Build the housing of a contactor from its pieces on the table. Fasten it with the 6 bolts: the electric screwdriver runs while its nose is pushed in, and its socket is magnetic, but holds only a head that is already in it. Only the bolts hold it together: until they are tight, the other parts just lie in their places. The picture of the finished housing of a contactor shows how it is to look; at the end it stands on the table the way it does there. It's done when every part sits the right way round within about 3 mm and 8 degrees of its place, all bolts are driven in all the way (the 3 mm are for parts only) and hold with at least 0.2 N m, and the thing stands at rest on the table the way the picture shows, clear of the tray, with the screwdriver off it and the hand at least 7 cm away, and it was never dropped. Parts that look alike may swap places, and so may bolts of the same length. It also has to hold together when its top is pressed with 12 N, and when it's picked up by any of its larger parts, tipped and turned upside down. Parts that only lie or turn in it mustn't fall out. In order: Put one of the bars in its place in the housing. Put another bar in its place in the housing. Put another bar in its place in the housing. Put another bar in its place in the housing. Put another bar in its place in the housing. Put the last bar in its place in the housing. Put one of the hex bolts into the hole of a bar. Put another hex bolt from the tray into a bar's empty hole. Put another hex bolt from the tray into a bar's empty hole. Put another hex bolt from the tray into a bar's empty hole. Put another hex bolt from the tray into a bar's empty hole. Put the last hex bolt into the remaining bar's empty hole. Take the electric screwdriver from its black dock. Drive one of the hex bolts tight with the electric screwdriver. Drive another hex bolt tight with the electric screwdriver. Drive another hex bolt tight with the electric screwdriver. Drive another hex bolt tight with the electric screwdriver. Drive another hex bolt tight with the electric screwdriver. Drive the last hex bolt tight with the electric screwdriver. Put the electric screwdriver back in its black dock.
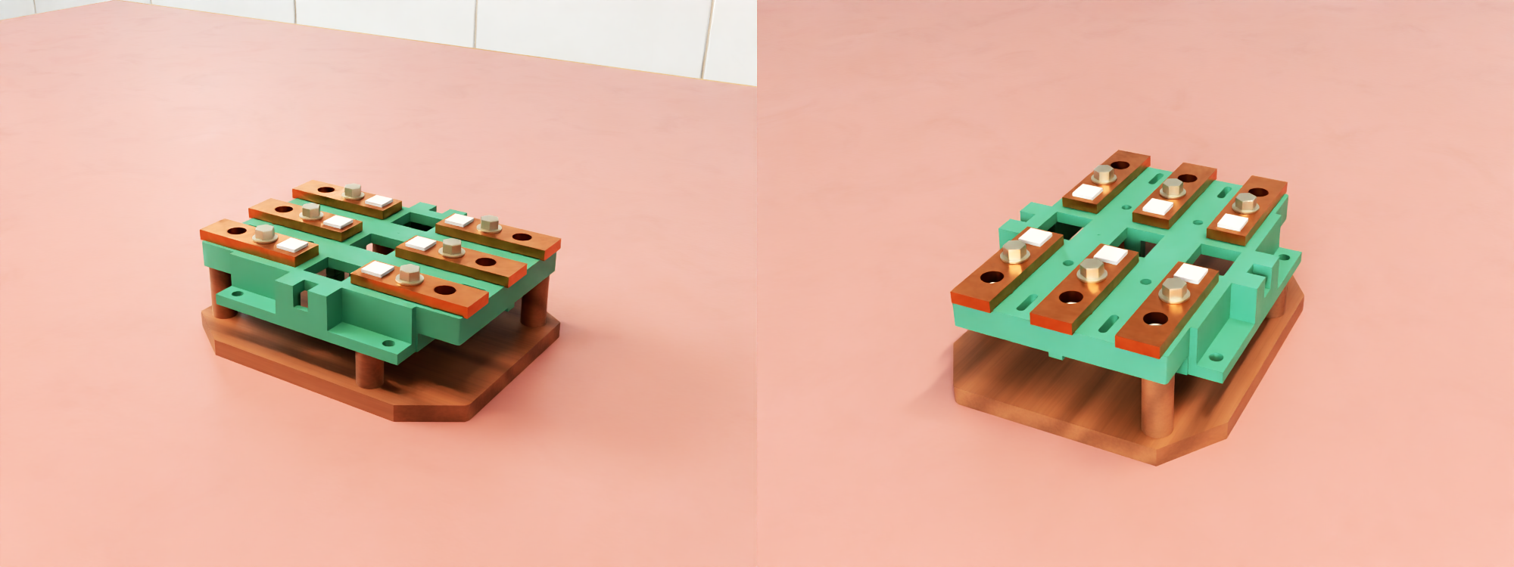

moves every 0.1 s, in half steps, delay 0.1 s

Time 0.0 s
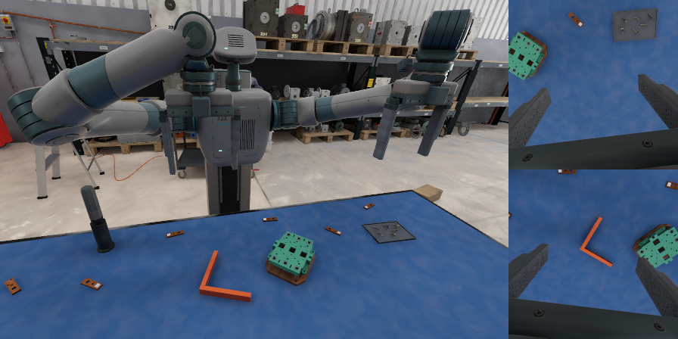C526 R476561370499600500597501526128e400531367 L597554383500600500597500525128e633523450

R498498501 L498498501
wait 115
R500492502 L500492502
R500482502 L500480502e499484496
R500468502 L497466503e499470496
R497454503e500458498 L497454503e499454496
R497444503e500448500 L497444503e499444498
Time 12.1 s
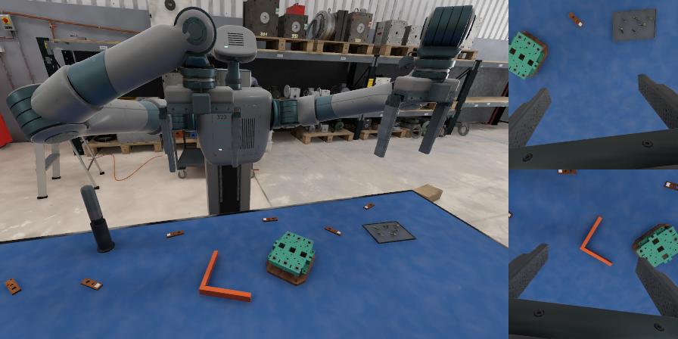C526 R476559370499600500597501526128e401529367 L597551383500600501597500525128e633521450

R497432503e500436500 L498432501e499434496
R498422501e500426500 L498420501e497424495
R498414501e500416498 L498412501e499416494
R498406501e501410496 L498406501e501408494
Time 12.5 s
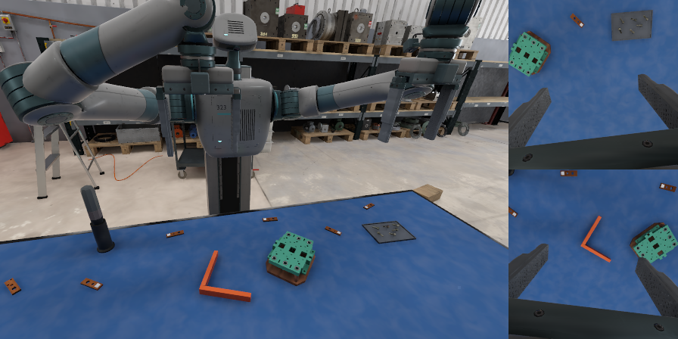C526 R476549370499600500597501526128e401519367 L597541383500600500597500525128e633511450

R498402501e501406494 L498402501e503404495
R497400503e502404492 L498400501e506400493
R500402502e500404490 L497402503e510400492
R500406502e499406487 L497404503e513404491
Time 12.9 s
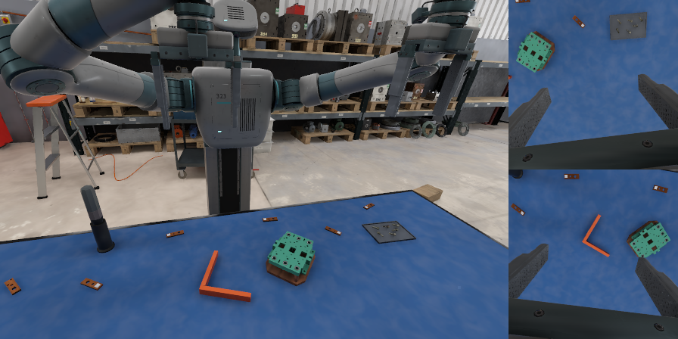C526 R476534370499600500597501526128e401504369 L597526383500600500597500525128e631496451

R498412501e499410485 L500410502e517408488
R498420501e498418481 L498418501e520414486
R497428503e497426479 L498428501e522422487
R497440503e497436477 L498440501e524432485
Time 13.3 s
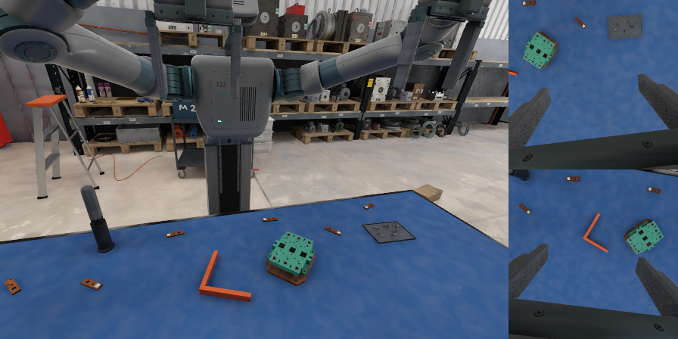C526 R476519370499600500597501526128e401490370 L597511383500600500597500524128e630482451

R498452501e497448477 L498452501e524446485
R498468501e497464477 L498466501e524460485
R500482502e497478479 Le522474485
Re498490481 Le520486486
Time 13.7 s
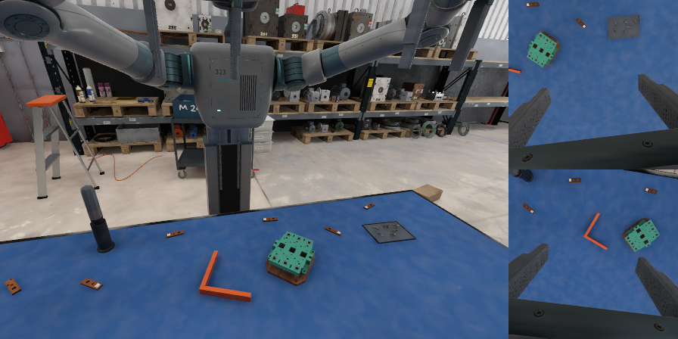C526 R476511370499600500597501526128e401482369 L597503383500600500597500525128e630474451

hold
hold
hold
hold
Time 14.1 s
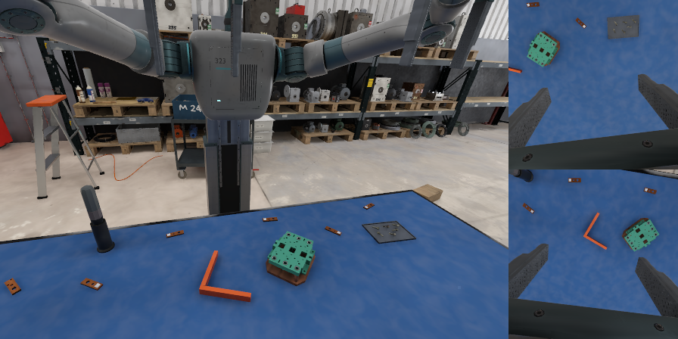C526 R476510370499600500597501526128e401480368 L597502383500600500597500525128e632472450

hold
hold
B495506500
B485518500
L502496509 B475530499
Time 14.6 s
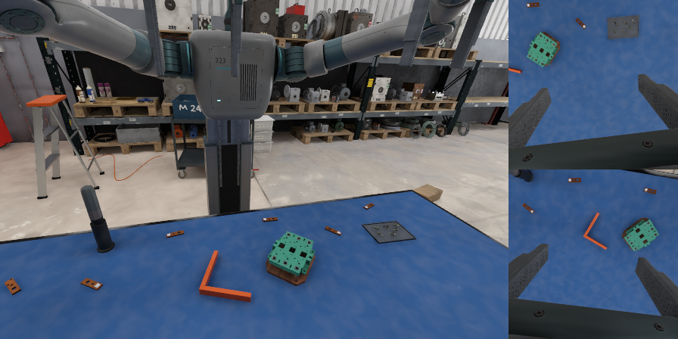C526 R476510370499600500597501526128e401480368 L597502383500600501597500525128e633472451

B469537499
B467539500
B470536500
R494502492 B478527500
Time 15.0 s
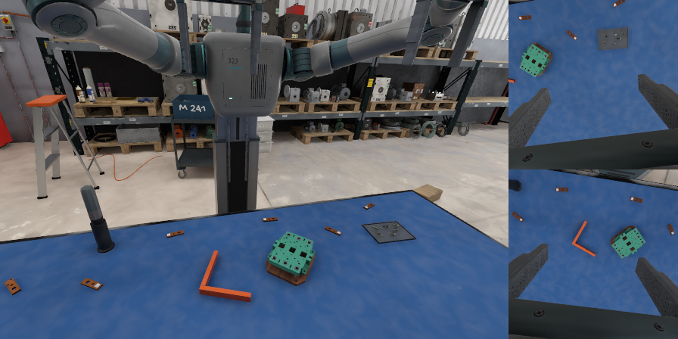C526 R488510388499600500597501526128e412480384 L609502400500600500597500525128e644472467

B489513500
hold
hold
hold
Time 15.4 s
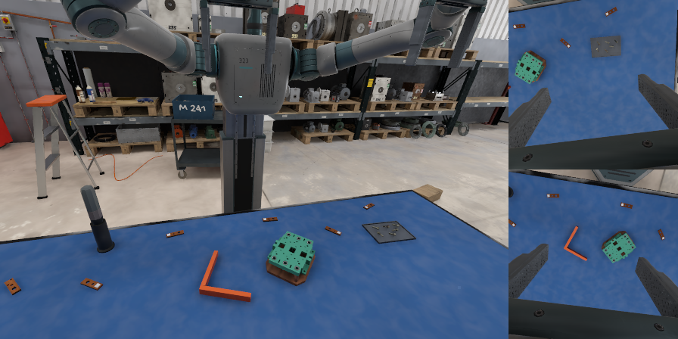C526 R494510395498600500597502526128e417481392 L614502407500600500597500524128e649472473

hold
hold
hold
hold
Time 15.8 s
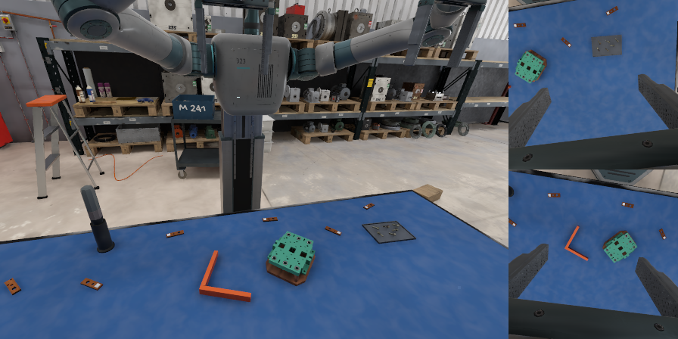C526 R493510394499600500597501526128e417480391 L613502407500600500597500525128e649472474

hold
hold
hold
hold
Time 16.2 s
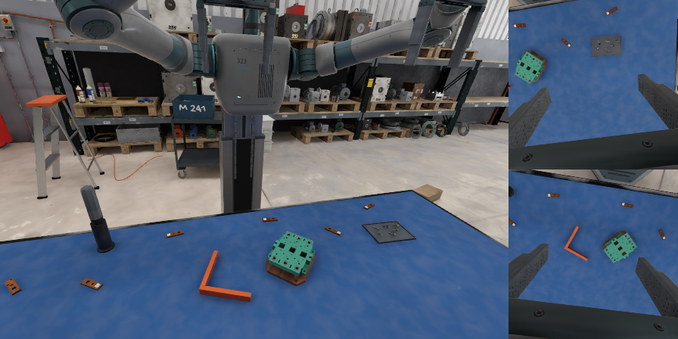C526 R493510394499600500597501526128e417480391 L613502406500600501597500524128e649472474

hold
hold
hold
hold
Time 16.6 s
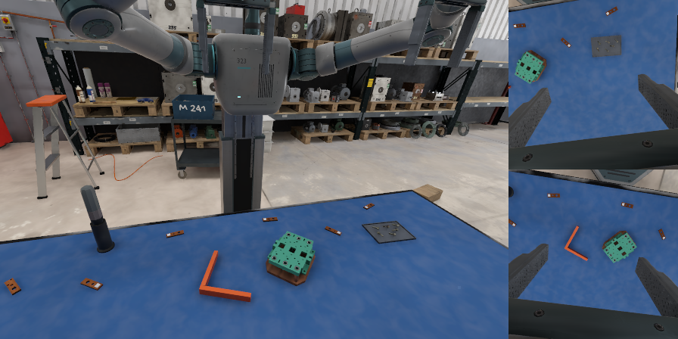C526 R493510394499600500597501526128e417480391 L614502407500600500597500524128e649472474

hold
hold
hold
hold
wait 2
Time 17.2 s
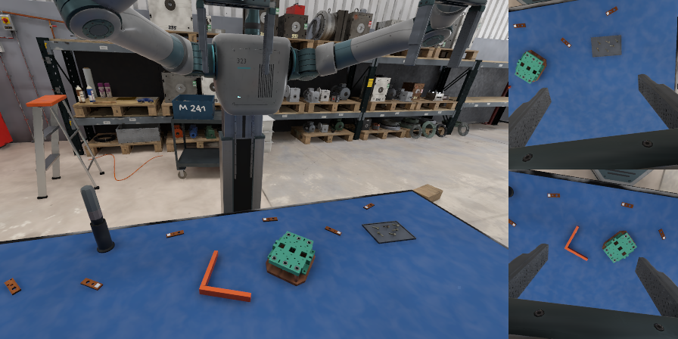C526 R493510394499600500597501526128e417480391 L614502407500600500597500524128e649472474

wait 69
R499504498500506498500 L497504503
R501510494501512494500e485498504 L495512503500498500500e500496502
R506524485505528489500e467492510 L489530503500494500500e502490511
R511538474506544483497e450486519 L483550504500492500497e503484519
R515554465512562478500e437488524 L476576506500488500500e505486522
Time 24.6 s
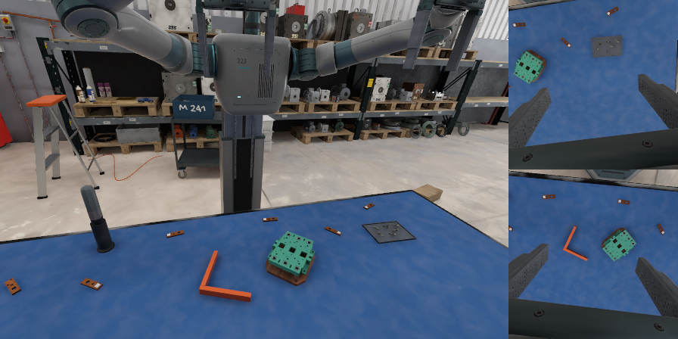C526 R494512392502600501598498517127e415480392 L613505407500600501597500526127e649471475

R517566455515576473491 L469596507500484500492e508500516
R520574453522582470500e439536514 L466614506500482500500
R521580456526586469488 L464624504500480500490
R522584460530586470500 L462632503500480502500
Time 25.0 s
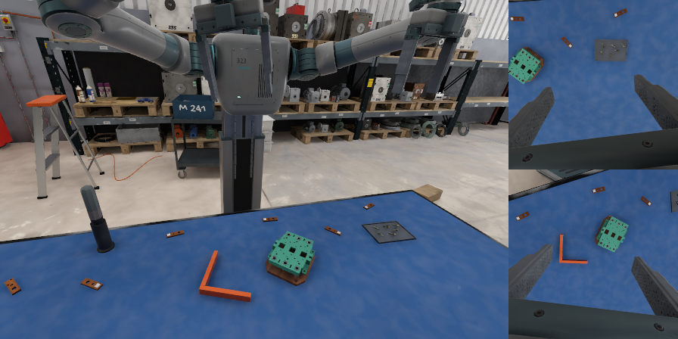C526 R497523386518598507596485476104e405480395 L608521407500600501594499534107e651471478

R521584464534586471489 L460636505500478502491e508550483
R520584468538584472500 L459636507498478501500
R519584472542582473488 L459634507498478500490
R518588476545580476500 L461632507500480500500
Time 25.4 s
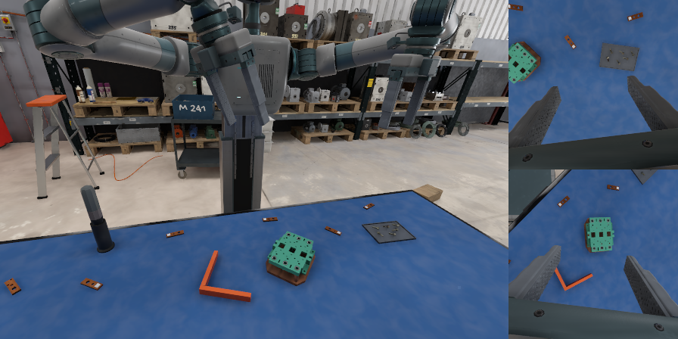C526 R501537379537592512570481431081e397491397 L602543407500600501589500546088e652479476

R517592480549578477489 L461632507500480500491e497554470
R514592483553576478500e460576519 L462632505500480502500
R513592489557574477489 L462634505500480502491
R510588492561572478500 L460634505498480501500e489560462
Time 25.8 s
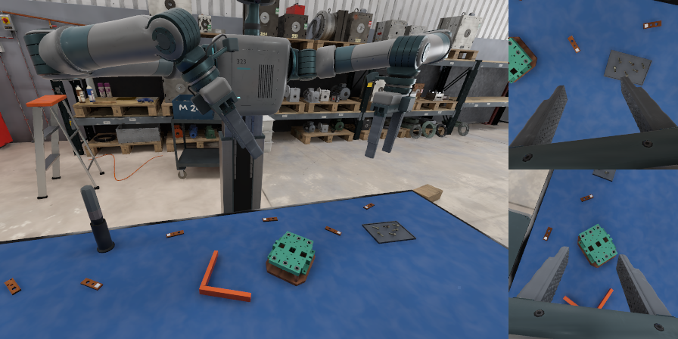C526 R504552375554582516532498405059e390504399 L596565408500600501583499556070e652487472

R509590496564568481488 L457634506498478500492
R510588500568566482500 L457632506498478500500
R510592502570562482489 L459634507500480500500
R509590504572558483500 L461634507500480502500
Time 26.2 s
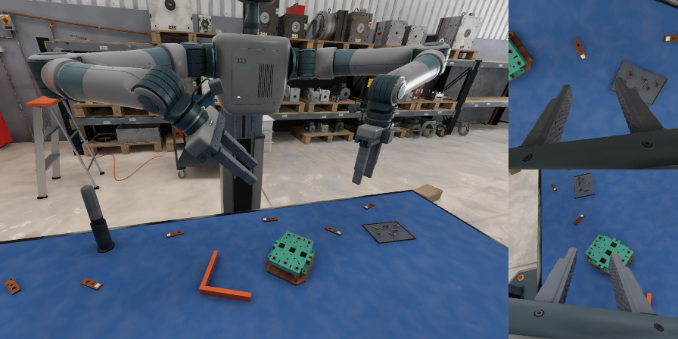C526 R506567374570569520496532405036e385515403 L589587408500600501576499565062e650497465

R508590508574554483491 L463634507498480501500e474574463
R505588512578552484500 L467636508498478501500
R504586515582548485497 L471634507498480500503
R501586521584544486500 L478628507498482500500
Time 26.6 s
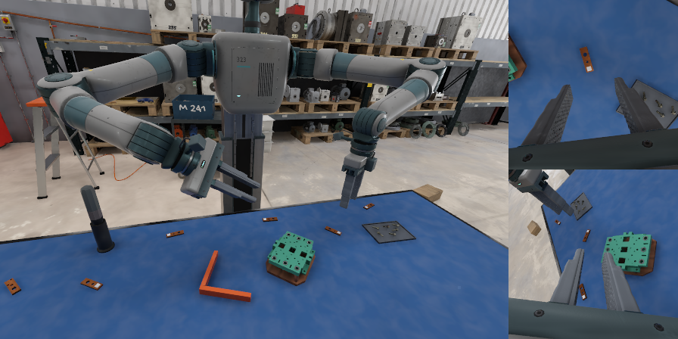C526 R507581375582552523475569432024e382528407 L584609409500600501568499574063e646509459

R500586525586540486500 L483616504498484500495
R499584529588536486500 L489596503498486501500
R499584531588532486500 L493578504e484546488
R500578535587528488500 L499552504
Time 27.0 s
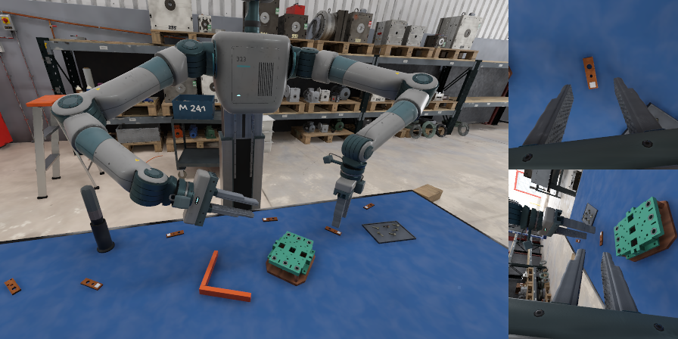C526 R507595379591534525471593479024e383542412 L581628409500600501561499579060e642521456

R498576541585522488500 L500530502500498500500
R496562540579518488500 L502512500
R495554538568512490500
R495538530551508494500
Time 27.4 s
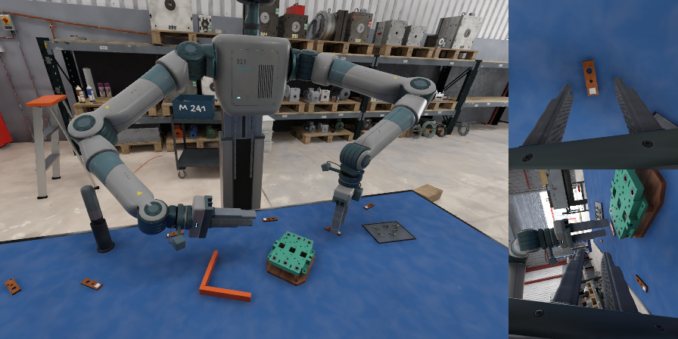C526 R507607385596515525478594527024e385556418 L581633409500600501560500580060e641525455

R497524522534504496500
R497512514
hold
hold
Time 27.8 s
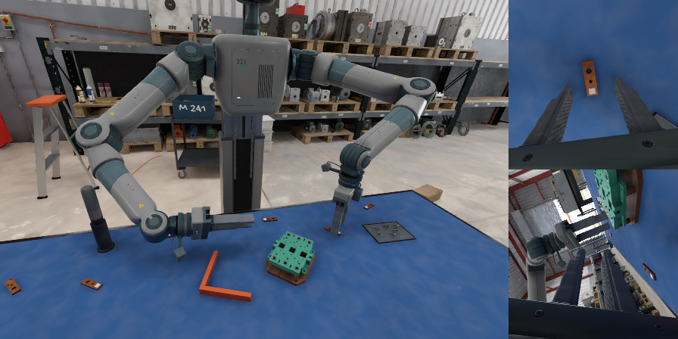C526 R506612388597508525481587545024e386562421 L581633410500600501560500580060e641525455

hold
R501498502500500500500
hold
hold
R500498502
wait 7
L500498502500500500494
L498500501
L498504501500500500488
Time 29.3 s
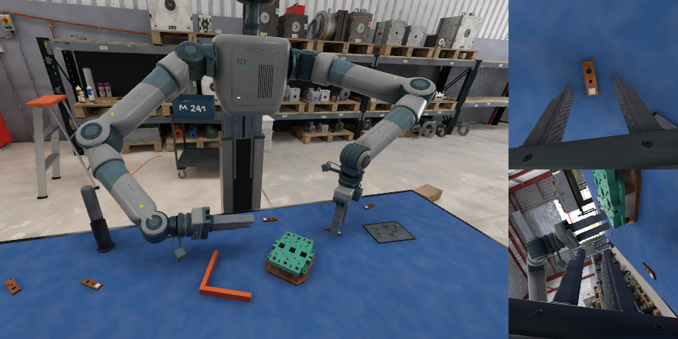C526 R506612388597508525481587546024e386562421 L581633410500600501560500580054e641525455

L496508501
L496510501498500500488
L498512501
L498512500500500500497
